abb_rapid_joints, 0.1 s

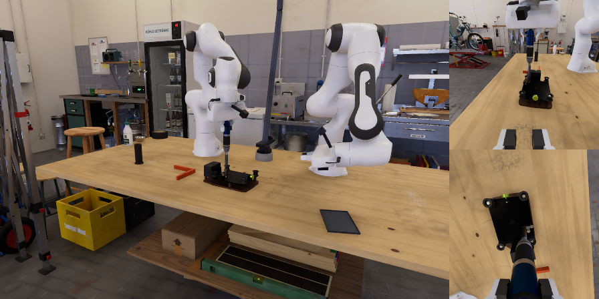R joints -2 3 43 128 -3 49 -32, 460 -6 1017, 1 1 -100, 97 -26 0, 30. L joints -28 15 5 143 69 88 21, 456 324 937, 9 -98 -15, -100 -9 0, 16. Camera 1516 540 1229, -86 -45 -25, -47 88 0
T_ROB_R: MoveAbsJ [-1.7,3.4,43.5,127.5,-2.8,49.2,-31.6], vmax, fine, tool0;
T_ROB_R: g_MoveTo 29.5;
T_ROB_L: MoveAbsJ [-28.3,15.5,4.7,143.1,68.9,87.5,20.6], vmax, fine, tool0;
T_ROB_L: g_MoveTo 16.3;

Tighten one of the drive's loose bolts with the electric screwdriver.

T_ROB_R: MoveAbsJ [-1.7,3.4,43.5,127.6,-2.8,49.1,-31.6], vmax, fine, tool0;
T_ROB_R: g_MoveTo 0.0;
